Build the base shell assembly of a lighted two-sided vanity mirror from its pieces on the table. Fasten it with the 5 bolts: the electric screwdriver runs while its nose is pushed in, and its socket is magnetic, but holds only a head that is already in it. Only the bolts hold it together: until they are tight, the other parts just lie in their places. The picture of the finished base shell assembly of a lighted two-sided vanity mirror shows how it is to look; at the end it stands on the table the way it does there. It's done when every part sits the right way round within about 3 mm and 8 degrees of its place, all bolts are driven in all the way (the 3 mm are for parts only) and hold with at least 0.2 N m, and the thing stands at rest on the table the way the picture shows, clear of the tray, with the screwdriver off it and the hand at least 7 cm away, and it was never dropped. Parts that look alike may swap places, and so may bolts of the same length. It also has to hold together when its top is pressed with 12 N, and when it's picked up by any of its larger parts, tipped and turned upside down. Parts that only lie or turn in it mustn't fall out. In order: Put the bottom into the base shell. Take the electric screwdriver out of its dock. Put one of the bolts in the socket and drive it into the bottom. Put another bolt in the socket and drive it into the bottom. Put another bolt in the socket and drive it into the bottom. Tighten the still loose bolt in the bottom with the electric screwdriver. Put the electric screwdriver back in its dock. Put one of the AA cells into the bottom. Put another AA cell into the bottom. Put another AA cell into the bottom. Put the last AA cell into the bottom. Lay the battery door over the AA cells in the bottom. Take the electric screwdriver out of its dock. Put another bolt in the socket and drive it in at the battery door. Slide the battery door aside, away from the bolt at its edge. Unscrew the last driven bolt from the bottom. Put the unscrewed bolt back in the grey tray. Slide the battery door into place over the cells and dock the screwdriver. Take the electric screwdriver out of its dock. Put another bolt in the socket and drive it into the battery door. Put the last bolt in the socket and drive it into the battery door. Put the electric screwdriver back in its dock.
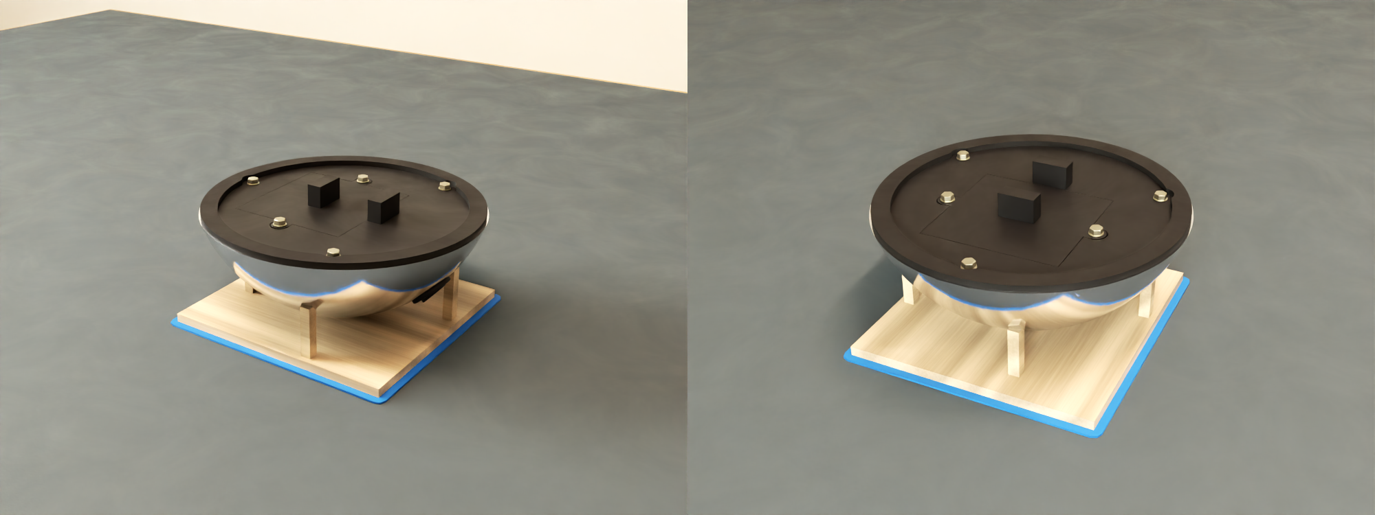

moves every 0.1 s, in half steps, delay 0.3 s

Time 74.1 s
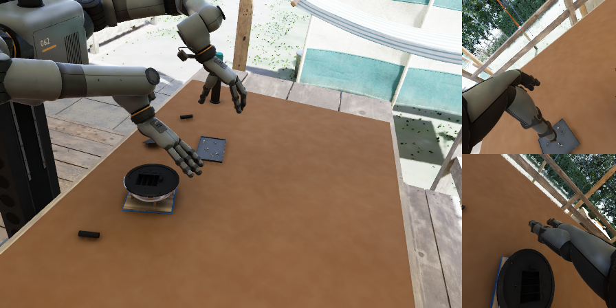C534 R472653459496600499591503458047t571587586i534646592m506655599r478647593e395575401 L500625500503600501402503519096t517513622i529394623m506393625r482393621e456574591

R507500531500492500500 L496498537500494500500 B484499569
R505500526500494500500 L496498531500494500500 B483499574
R504498524500494500500 L495498527500494500500 B482499578
R503498520 L495500521500496500500 B482499579
R500500511501498497500 L495500515 B482499580
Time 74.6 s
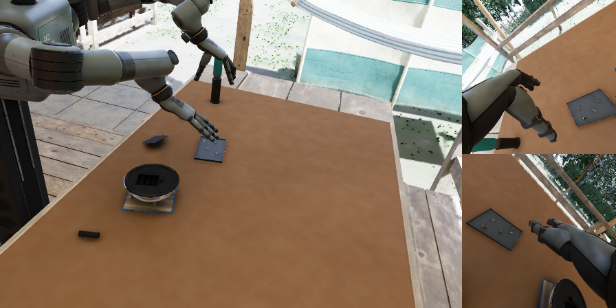C534 R477653505496600498600504491047t571587586i534646592m506655599r478647593e425576426 L490625553503600502401503485096t517513622i529394623m506393625r482393621e417573627

R499500504 B483498578
R499500496500500500500 L501498496 B483499574
R500500489500502500500 L506498487 B484499569
R503500480500504500500 L510498480500504500500 B485499563
R504500475500504500500 L513500476500506500500 B487499556
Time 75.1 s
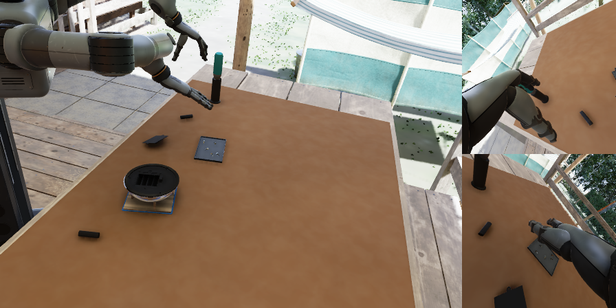C534 R469653543497600497598503520047t571587586i534646592m506655599r478647593e439577449 L467625593502600502410503457096t517513622i529394623m506393625r482393621e380573642

R507500472500506500500 L518500472500506500500 B489499546
R509500467500508500500 L524500466500506500500 B492499535
R513502459501510502500 L531500461500508500500 B495499525
R516502456501510502500 L532500459500510500500 B497499514
R514500457500508500500 L531500457500510500500
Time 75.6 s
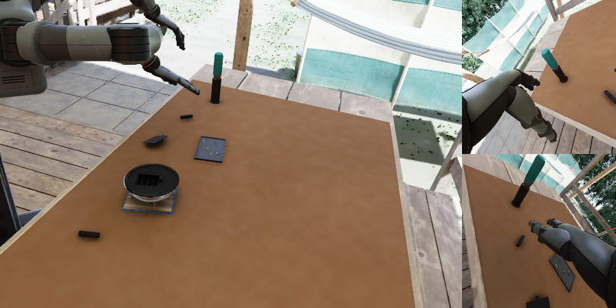C534 R456653562498600496593503536047t571587586i534646592m506655599r478647593e445576469 L446625611502600502419503442096t517513622i529394623m506393625r482393621e348574644

R511500460500508500500e489488470 L526500461502508499500
R506500470500506500500 L520500472502506499500
R503498486500504500500 L510500486500504500500
R501500496 L503500497
hold
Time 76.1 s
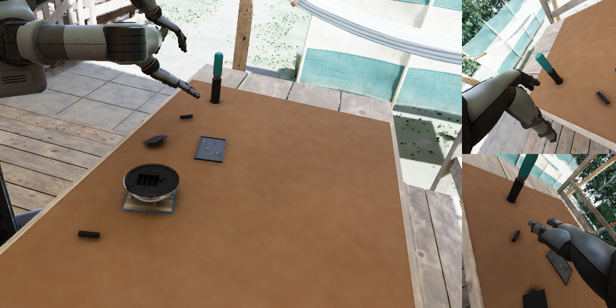C534 R458653555497600497595504532047t571587586i534646592m506655599r478647593e444574463 L450625604502600503416503446096t517513622i529394623m506393625r482393621e352574641

hold
hold
R500498500
hold
R500500500
hold
